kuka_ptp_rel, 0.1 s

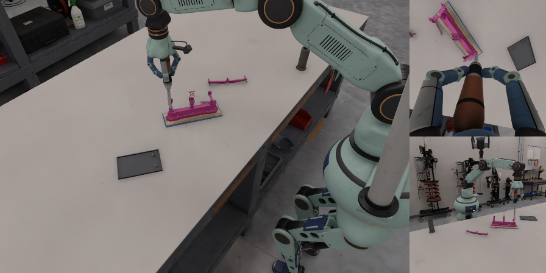R joints -17 46 49 -4 77 -60, 610 186 229, -1 -2 -100, 21 98 -3, 22, tips 0 -26 145, 14 7 143, -14 7 143. Torso joints 253. Base. Camera -13 787 836, 42 -55 -73, -80 -60 -1

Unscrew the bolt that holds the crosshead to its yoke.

PTP_REL {A1 -0.23, A2 -0.84, A3 1.62, A4 -0.40, A5 -1.41, A6 -9.46}
GRIP(6.7)
